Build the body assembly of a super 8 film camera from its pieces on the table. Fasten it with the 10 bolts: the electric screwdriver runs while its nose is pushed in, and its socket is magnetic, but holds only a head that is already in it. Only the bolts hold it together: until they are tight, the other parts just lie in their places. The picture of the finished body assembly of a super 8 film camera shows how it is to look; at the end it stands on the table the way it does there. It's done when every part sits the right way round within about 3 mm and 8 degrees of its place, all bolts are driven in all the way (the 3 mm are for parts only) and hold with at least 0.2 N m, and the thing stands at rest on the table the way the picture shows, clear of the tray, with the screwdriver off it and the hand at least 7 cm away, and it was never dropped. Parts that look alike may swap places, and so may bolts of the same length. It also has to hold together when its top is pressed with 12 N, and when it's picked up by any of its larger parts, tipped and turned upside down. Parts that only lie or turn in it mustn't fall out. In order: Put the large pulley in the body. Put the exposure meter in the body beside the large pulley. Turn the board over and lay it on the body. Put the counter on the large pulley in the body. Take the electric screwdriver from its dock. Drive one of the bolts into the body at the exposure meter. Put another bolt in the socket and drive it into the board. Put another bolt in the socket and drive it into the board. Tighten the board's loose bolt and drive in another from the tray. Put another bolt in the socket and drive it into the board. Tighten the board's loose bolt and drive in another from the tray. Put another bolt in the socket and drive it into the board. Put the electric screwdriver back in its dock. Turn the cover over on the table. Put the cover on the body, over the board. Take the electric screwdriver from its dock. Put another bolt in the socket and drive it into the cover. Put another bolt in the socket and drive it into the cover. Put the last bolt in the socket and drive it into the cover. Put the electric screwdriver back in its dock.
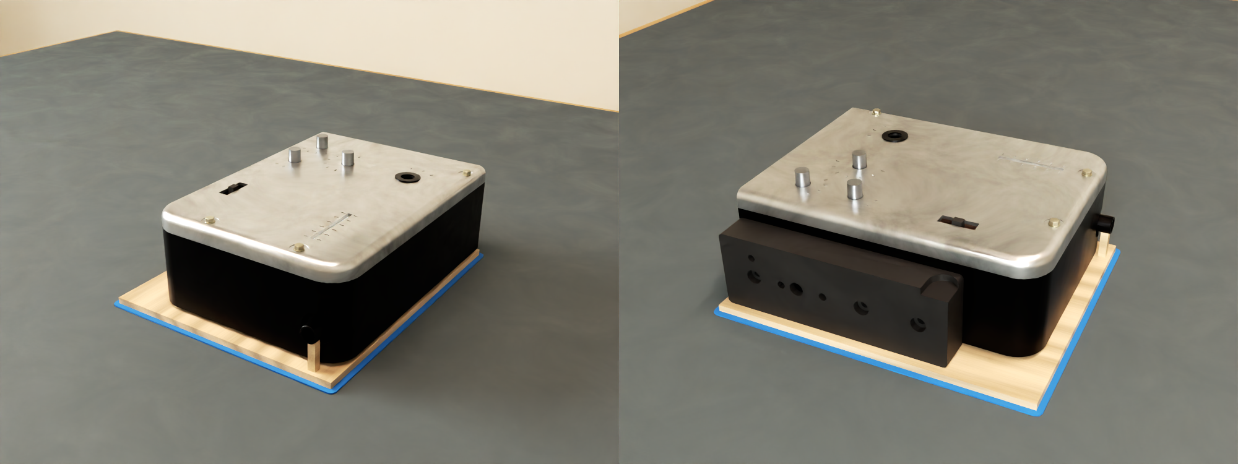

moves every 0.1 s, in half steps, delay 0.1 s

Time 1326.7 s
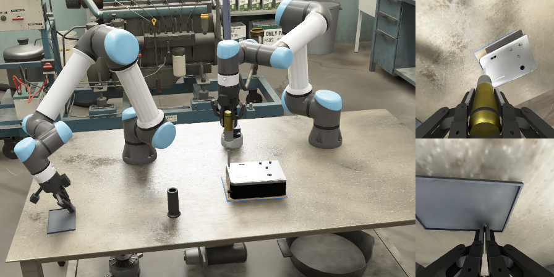C525 R371755649539592511472500596002 L515694692500600499593499463037

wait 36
L500500500
L500502500
L500504500
L499504502
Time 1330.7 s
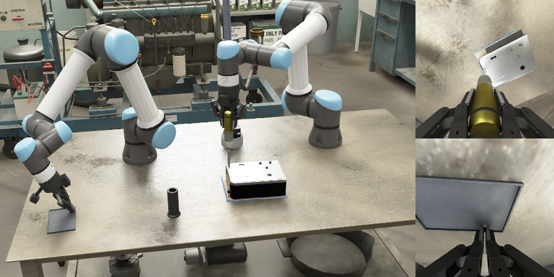C525 R371755649539592511472500596002 L515695692500600499593499463037

hold
L500500500
L503500500
hold
